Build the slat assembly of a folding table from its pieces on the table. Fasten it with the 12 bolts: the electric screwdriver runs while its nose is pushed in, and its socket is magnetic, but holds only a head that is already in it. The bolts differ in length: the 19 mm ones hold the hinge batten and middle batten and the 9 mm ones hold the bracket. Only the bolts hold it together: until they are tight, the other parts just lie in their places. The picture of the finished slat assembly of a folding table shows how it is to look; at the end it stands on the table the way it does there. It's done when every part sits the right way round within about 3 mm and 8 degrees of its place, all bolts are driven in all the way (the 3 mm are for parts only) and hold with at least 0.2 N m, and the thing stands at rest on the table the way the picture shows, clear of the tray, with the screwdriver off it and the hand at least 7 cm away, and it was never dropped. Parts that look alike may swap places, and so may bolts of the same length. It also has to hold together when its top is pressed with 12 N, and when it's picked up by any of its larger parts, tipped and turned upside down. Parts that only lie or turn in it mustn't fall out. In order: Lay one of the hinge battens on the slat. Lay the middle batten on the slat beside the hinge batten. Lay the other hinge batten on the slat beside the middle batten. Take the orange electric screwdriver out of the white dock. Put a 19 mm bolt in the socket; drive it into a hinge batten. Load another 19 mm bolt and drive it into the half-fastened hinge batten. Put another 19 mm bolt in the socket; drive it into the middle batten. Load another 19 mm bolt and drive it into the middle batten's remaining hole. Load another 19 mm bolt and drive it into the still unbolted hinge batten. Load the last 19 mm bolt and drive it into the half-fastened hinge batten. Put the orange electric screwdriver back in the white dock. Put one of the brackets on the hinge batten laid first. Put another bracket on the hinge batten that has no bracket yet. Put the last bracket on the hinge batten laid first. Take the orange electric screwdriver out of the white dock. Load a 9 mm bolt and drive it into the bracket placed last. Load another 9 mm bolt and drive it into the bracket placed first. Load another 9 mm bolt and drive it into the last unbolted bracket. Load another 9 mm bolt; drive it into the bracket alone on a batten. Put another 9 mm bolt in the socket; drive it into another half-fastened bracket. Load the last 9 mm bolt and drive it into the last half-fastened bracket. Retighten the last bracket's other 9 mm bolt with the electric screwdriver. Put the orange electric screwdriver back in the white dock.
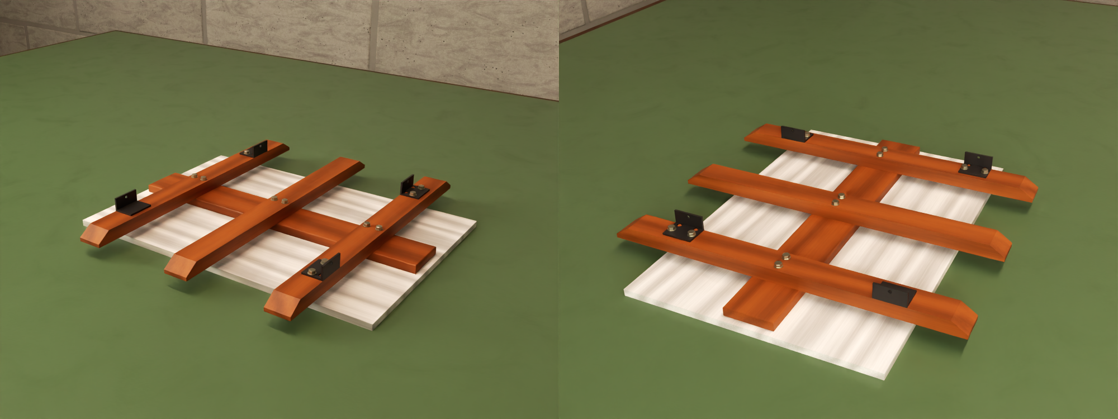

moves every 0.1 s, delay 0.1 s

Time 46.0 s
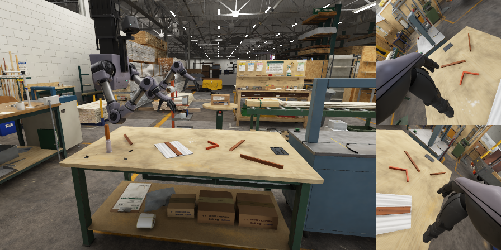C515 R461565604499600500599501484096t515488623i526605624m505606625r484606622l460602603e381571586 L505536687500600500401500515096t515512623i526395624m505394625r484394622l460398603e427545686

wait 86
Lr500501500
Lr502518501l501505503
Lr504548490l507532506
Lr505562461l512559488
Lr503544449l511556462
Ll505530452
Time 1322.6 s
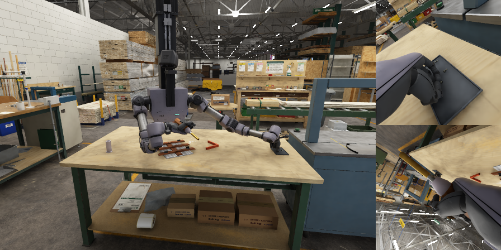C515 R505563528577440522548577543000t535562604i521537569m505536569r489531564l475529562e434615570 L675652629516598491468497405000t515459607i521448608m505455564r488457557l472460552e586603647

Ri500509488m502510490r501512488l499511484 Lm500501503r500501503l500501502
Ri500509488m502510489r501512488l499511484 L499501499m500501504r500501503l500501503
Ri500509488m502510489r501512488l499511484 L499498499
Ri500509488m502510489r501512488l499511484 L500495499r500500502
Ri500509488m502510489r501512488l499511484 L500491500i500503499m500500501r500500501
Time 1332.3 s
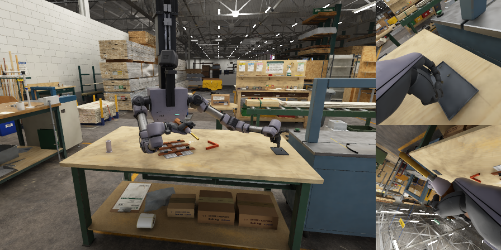C515 R505563528577440522548577543000t535562604i521537569m505536569r489531564l475529562e434615570 L673640625514598490462496407000t516460608i521448609m505456568r488459561l473461555e588601651

Ri500509488m502510490r501512488l499511484 L476494454502522505500
Ri500509488m502510489r501511488l499511484 L473497455502523505500
Ri500509488m502510489r501511488l499511484 L471498457502523505500
Ri500509488m502510489r501512488l499511484 L469498458501522504500
Ri500509488m502510489r501512488l499511484 L468501457501522504500
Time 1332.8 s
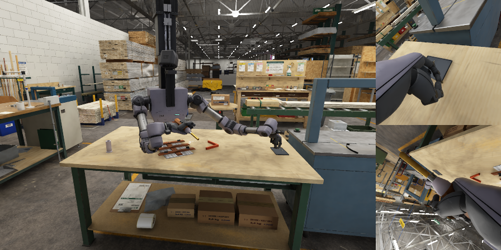C515 R505563528577440522548577543000t535562604i521537569m505536569r489531564l475529562e434615570 L660637603502600491430495429000t516460608i521448609m505456568r488459561l473461555e583606645

Ri500509488m502510490r501512488l499511484 L467502458501523503500
Ri500509488m502510490r501512488l499511484 L466502458501523503500
Ri500509488m502510490r501512488l499511484 L464501460502523502500
Ri500509488m502510489r501512488l499511484 L462500461501523501500
Ri500509488m502510489r501512488l499511484 L461500462501524501500
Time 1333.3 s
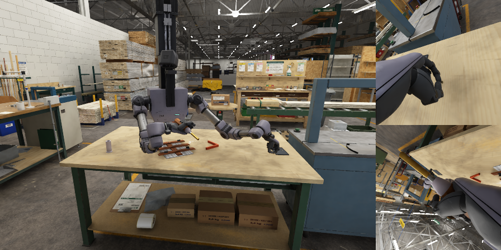C515 R505563528577440522548577543000t535562604i521537569m505536569r489531564l475529562e434615570 L642637582494600495408493462000t516460608i521448609m505456568r488459561l473461555e575613637

Ri500509488m502510489r501512488l499511484 L460501463501524500500
Ri500509488m502510489r501512488l499511484 L460500464501524499500
Ri500509488m502510490r501512488l499511484 L458499466500524499500
Ri500509488m502510490r501512488l499511484 L456495469500524498500
Ri500509488m502510490r501512488l499511484 L455489472500524497500
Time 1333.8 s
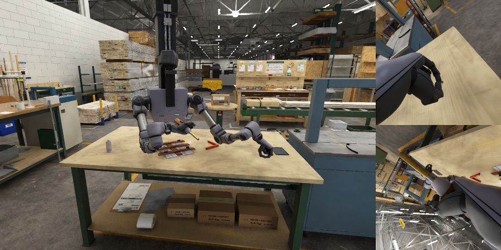C515 R505563528577440522548577543000t535562604i521537569m505536569r489531564l475529562e434615570 L622637564494600499400494503000t516460608i521448609m505456568r488459561l473461555e562621629

Ri500509488m502510489r501511488l499511484 L461485477500521497500
Ri500509488m502510489r501511488l499511484 L468484481500517497500
Ri500509488m502510489r501512488l499511484 L481488489500511498500
Ri500509488m502510489r501512488l499511484
Ri500509488m502510490r501512488l499511484
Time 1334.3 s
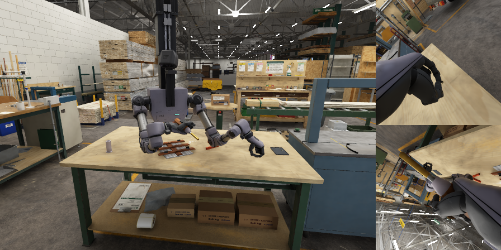C515 R504563528577440522548577543000t535562604i521537569m505536569r489531564l475529562e434615570 L606630554500600500405500532000t516460608i521448609m505456568r488459561l473461555e550625623

Ri500509488m502510490r501512488l499511484
Ri500509488m502510490r501512488l499511484
Ri500509488m502510489r501512488l499511484 L500500499
R500496500i500509488m502510489r501512488l499511484 L500497499
R501492500i500509488m502510489r501512488l499511484e500493500 L500492500e500493500
R501486500i500509488m502510489r501512488l499511484e500487501 L500487500e500487501
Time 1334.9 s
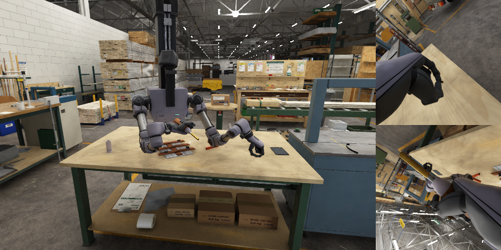C515 R505562528577440522548577543000t535562604i521537569m505536569r489531564l475529562e434615570 L606630554499600500405499532000t516460608i521448609m505456568r488459561l473461555e550625623

R501481500i500509488m502510490r501512488l499511484e500481501 L500482499e500481501
R500477500i500509488m502510490r501512488l499511484e500478501 L500479499e500477501
R500472499i500509488m502510490r501512488l499511484e500473500 L500473500e500473500
R500469499i500509488m502510489r501512488l499511484e499469500 L500469500e500469501
R500466499i500509488m502510489r501512488l499511484e499465501 L501466499e500465501
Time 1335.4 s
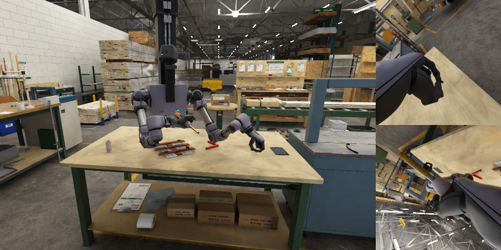C515 R505552528577440522548577543000t535562604i521537569m505536569r489531564l475529562e434605570 L606620554499600500405499532000t516460608i521448609m505456568r488459561l473461555e550615623

R500463500i500509488m502510489r501512488l499511484e499461503 L501464499e499460502
R501461500i500509488m502510490r501512488l499511484e499457504 L500462500e498456504
R501460500i500509488m502510490r501512488l499511484e498453506 L500461500e496451506
R500461500i500509488m502510490r501512488l499511484e497450509 L500461500e495447508
R500462500i500509488m502510489r501512488l499511484e496448511 L500461499e494444511
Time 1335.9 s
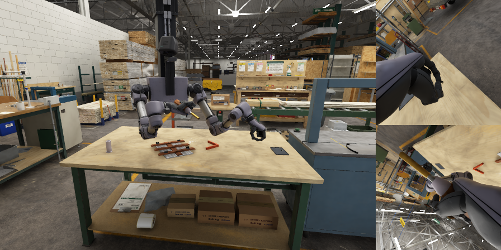C515 R505533528577440522548577543000t535562604i521537569m505536569r489531564l475529562e435589567 L606601554499600500405499532000t516460608i521448609m505456568r488459561l473461555e552601620

R500461500i500509488m502510489r501511488l499511484e495445513 L499462500e492441513
R500463500i500509488m502510489r501511488l499511484e495445516 L500464499e491440516
R500467500i500509488m502510489r501512488l499511484e494445518 L500467500e490439519
R500469500i500509488m502510490r501512488l499511484e493446520 L500470500e489439520
R500475500i500509488m502510490r501512488l499511484e493449521 L499475499e488443522
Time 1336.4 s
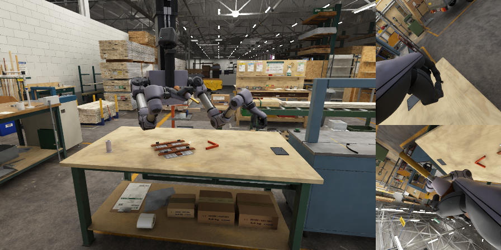C515 R505515528577440523547577543000t535562604i521537569m505536569r489531564l475529562e435573565 L606582554499600500405499532000t516460608i521448609m505456568r488459561l473461555e553585617

R500478501i500509488m502510490r501512488l499511484e493453522 L499479499e488445523
R500483501i500509488m502510489r501512488l499511484e493457522 L499483499e488450523
R500488500i500509488m502510489r501512488l499511484e493463521 L500489500e488457523
R500494500i500509488m502510489r501512488l499511484e493470520 L500495500e489465521
Ri500509488m502510489r501512488l499511484e494477517 Le490472519
